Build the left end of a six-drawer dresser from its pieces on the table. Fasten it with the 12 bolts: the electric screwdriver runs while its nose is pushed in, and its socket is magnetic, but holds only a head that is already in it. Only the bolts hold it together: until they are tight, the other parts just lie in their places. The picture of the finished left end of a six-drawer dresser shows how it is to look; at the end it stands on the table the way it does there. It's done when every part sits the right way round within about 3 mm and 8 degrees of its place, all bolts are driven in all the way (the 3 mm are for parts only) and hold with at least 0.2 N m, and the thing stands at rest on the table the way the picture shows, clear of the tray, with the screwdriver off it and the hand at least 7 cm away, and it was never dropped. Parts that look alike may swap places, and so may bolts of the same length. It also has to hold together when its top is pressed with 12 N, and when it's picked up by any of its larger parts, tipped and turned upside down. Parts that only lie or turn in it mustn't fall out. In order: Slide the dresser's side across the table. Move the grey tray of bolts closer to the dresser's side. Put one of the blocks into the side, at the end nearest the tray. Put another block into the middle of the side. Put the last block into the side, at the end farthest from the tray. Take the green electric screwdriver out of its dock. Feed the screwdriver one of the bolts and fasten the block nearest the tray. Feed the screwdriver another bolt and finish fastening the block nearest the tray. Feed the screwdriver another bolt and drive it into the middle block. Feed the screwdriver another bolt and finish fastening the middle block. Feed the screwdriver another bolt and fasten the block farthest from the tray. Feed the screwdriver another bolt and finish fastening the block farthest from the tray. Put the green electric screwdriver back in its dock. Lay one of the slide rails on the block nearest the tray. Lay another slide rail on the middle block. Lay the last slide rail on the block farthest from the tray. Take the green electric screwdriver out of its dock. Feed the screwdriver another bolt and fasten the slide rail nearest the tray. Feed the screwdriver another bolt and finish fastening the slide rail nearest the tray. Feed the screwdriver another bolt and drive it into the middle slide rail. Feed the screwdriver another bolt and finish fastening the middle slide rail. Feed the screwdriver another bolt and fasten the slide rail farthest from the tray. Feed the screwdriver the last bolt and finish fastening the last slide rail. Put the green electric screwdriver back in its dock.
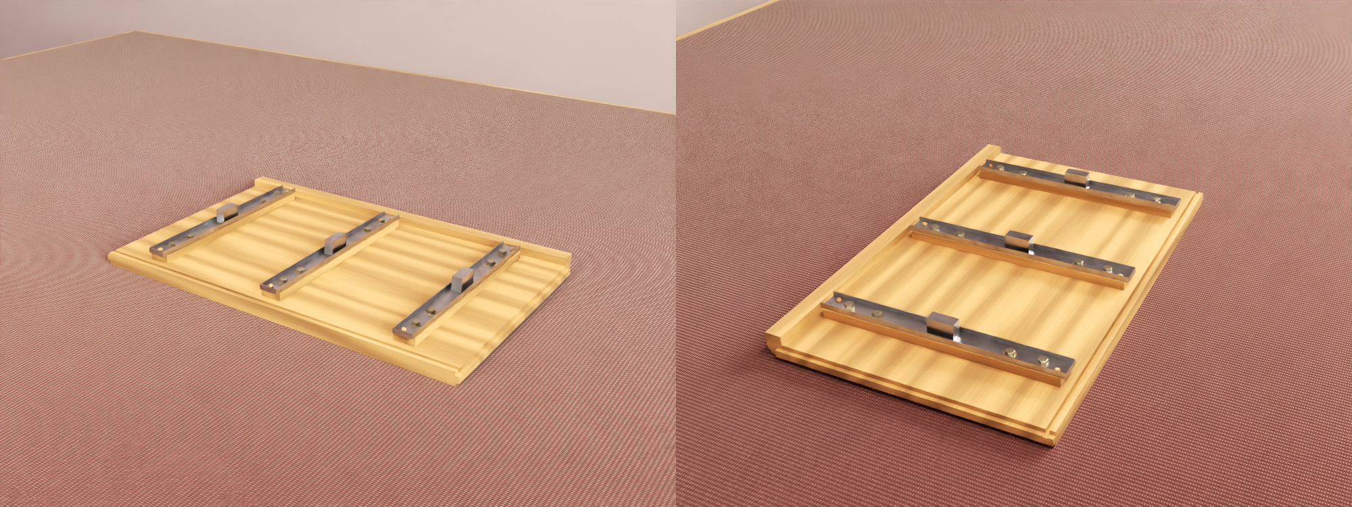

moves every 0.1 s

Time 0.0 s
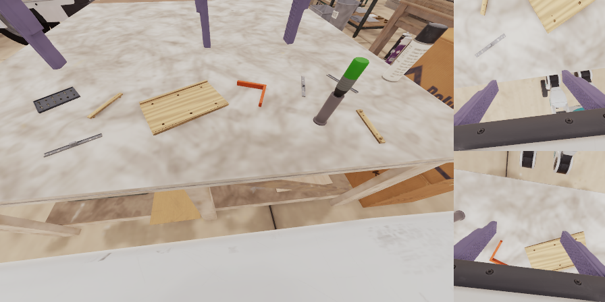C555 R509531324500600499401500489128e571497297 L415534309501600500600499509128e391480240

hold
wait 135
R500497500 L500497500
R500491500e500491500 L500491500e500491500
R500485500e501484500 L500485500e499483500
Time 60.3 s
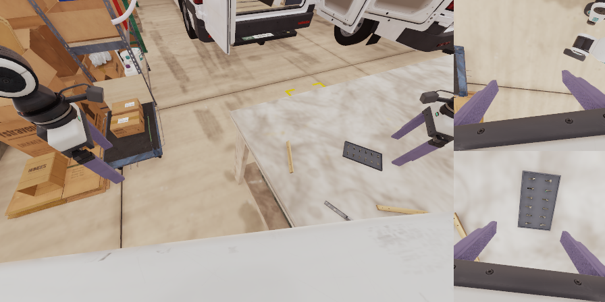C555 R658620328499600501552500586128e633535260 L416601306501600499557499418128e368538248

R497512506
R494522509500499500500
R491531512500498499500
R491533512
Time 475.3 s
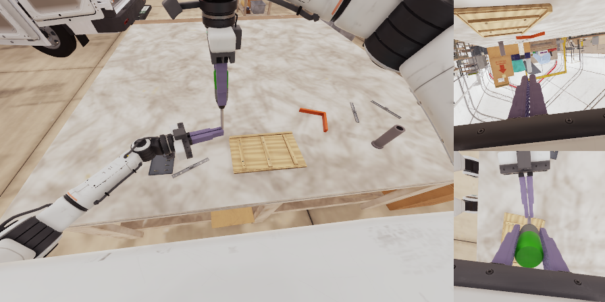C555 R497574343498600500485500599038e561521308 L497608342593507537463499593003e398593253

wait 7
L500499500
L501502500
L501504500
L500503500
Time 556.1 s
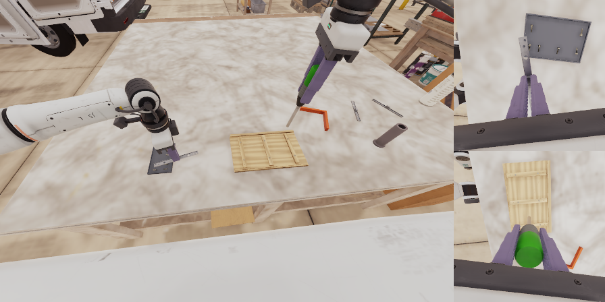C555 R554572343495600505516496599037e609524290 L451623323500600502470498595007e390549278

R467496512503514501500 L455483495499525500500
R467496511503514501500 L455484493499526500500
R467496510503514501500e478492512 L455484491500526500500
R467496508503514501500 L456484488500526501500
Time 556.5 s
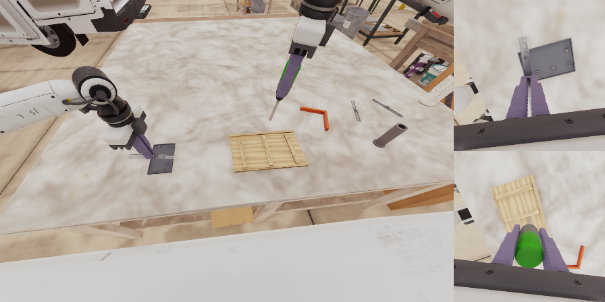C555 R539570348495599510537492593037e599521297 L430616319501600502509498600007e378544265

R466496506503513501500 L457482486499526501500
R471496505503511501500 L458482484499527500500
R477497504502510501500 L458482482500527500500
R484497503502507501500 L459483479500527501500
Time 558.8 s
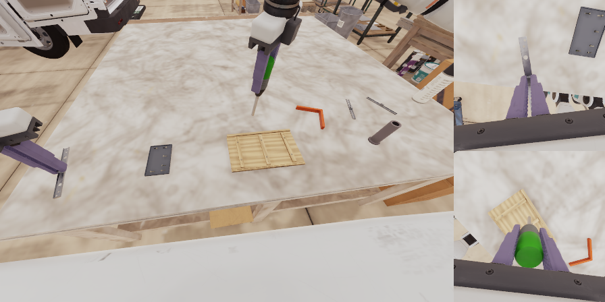C555 R526569350497599516558489581037e587518303 L386596297501600501592499538007e363537225

R514499498500503501500 L508500511500503500500 B500500472
R514499497500502500500 L509500511500503500500 B500500465
R514499497500503500500 L510499511500503500500e502496514 B500500459
R513499497500503500500 L509499511500503501500 B500500454
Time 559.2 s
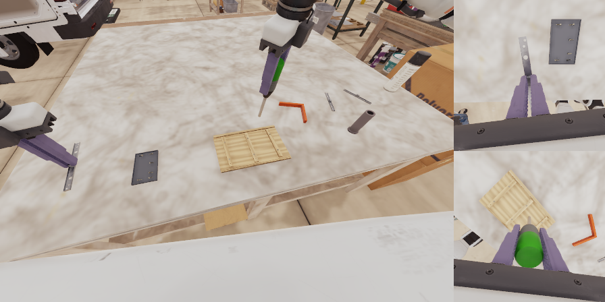C555 R532570349498599516562489578037e592520301 L390597302501600500594499534007e363538230

R513499497500503500500 L508500510501503501500 B500500448
R513499497 L508501509501502500500 B500500443
R512498497500502500500 L508499509500502500500 B500500438
R510499497500503500500 L507499508500502500500 B500500434
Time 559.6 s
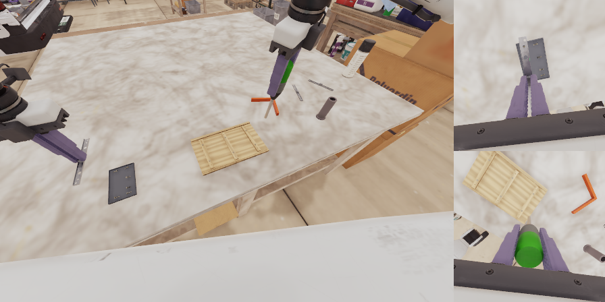C555 R537570348498599516564489576037e596520300 L393597306501600500595499531007e364538234

R509499497 L507500508500502500500 B500500430
R509498497500502500500 L506500507501502500500 B500500427
R508498497 L505500505501502500500 B500500424
R507499497500501499500 L505499505 B500500421
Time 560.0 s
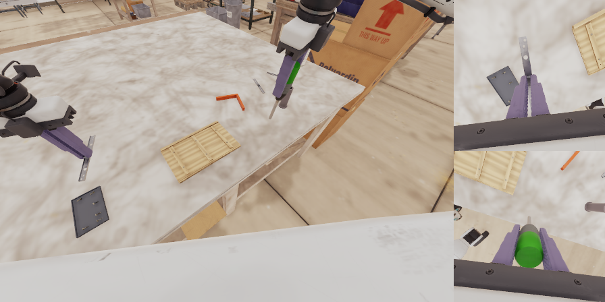C555 R541570347499599516566489574037e598521299 L396598309501600501596499528007e365538237

R506499498500501499500 L504499504500501500500 B500500419
R504499499500501500500 L503500503 B500500419
R502498499 L503500502500501500500 B500500419
R501498499 B500500418
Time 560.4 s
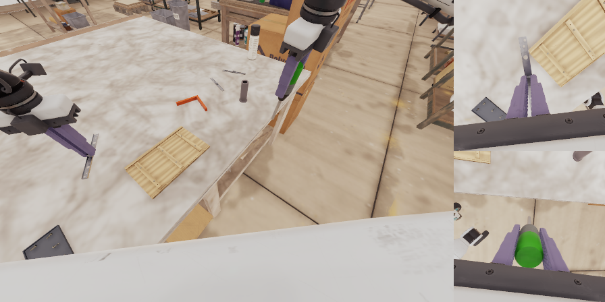C555 R542570346499599516567489573037e600521298 L397597311501600500596499526007e366538239

B500500419
B500500420
R499499500 L498500499 B500500422
R497499500 L498500498 B500500424
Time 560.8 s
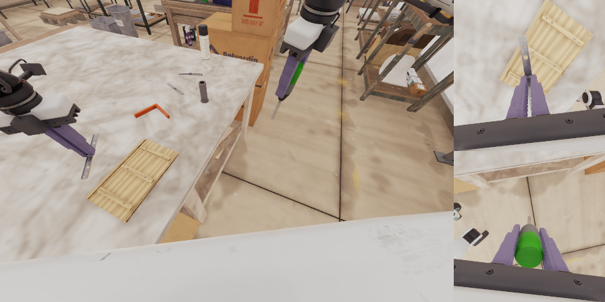C555 R542570346499599516567489573037e600521298 L397598311501600500596499526007e366538239

R495499501 L497500496501499500500 B500500427
R494499501500499500500 L496499495 B500500431
R493499501500498500500 L495499494500498500500 B500500435
R492498502500498500500 L494500494 B500500439
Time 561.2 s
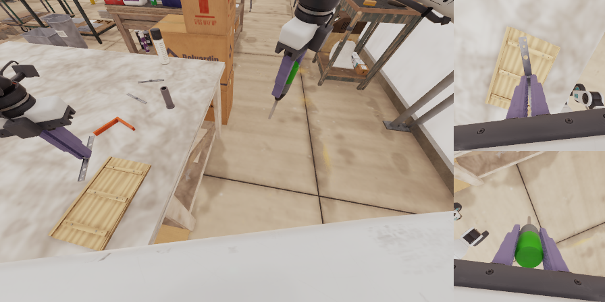C555 R539570347499599516566489575037e598521298 L395597308501600500596499529007e365538237

R492498502 L494500494500498500500 B500500444
R491499502500498500500 L494500493500498500500 B500500449
R490499502500497500500 L493500491500498500500 B500500454
R489499502 L492500490500498500500 B500500460
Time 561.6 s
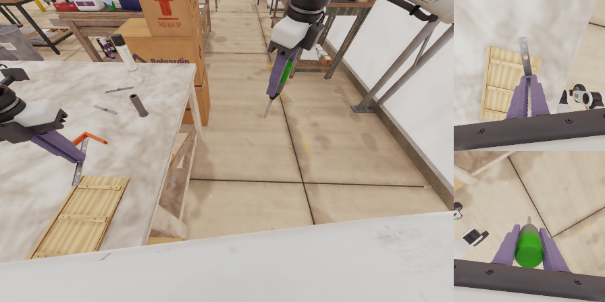C555 R535570348498599516563489577037e596520299 L392597305501600500595499532007e364538235

R488498502500498500500 L492500490500498500500 B500500467
R487498503500497499500 L491500490500497500500 B500500473
R486499503500497500500 L491500489500497500500 B500500479
R486499502500497500500 L491500489500497500500 B500500486
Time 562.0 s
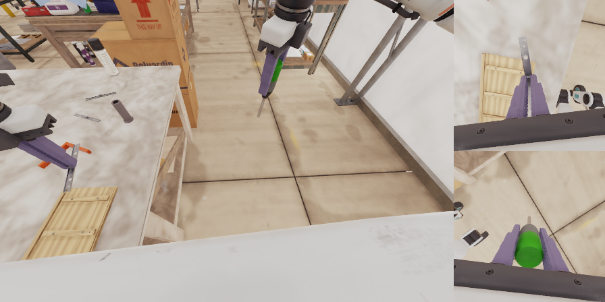C555 R529570350497599515560489579037e592520301 L388598300501600500593499536007e363537231

R486499502501497500500 L491499488500497500500 B500500494
R485499502501497500500 L491500488500497500500 B502500499
R487498502500497500500 L492500489500498500500 B509500500
R493499502 L495500494 B518500500
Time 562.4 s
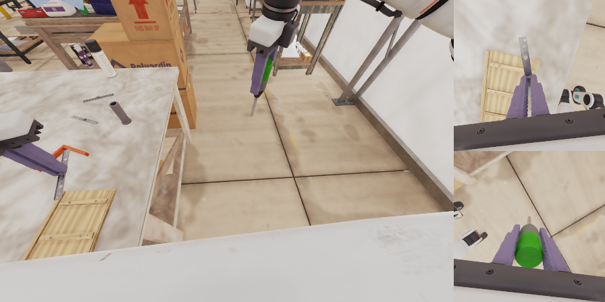C555 R524570351497599516557489582037e588520302 L385597296501600501592499539007e363537225

R497500502 L499500499499499500500 B527500500
L500501500 B536500500
B543500499
B549500499
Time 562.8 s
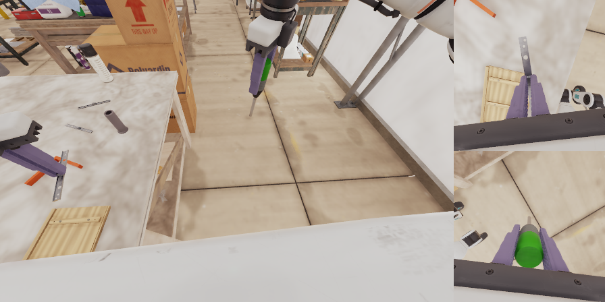C555 R523570351497599516557489582037e587520300 L384598295501600500592499540007e363537222

L500500501 B555500499
L500500500 B560500500
B564500500
L499500500 B566500500
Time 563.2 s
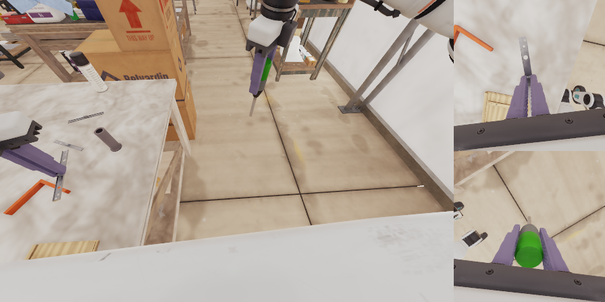C555 R523570351497599516557489582037e587520299 L384598295501600500592499540007e363537221

B567500499
B567500499
L501500500 B566500499
B564500500
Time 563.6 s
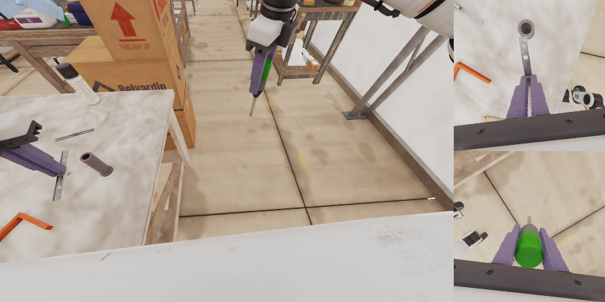C555 R523570351497599515557489582037e587520299 L384598295501600500592499540007e363537221

B561500500
L499499499 B557500499
L500499500 B551500499
L500499499 B544500500
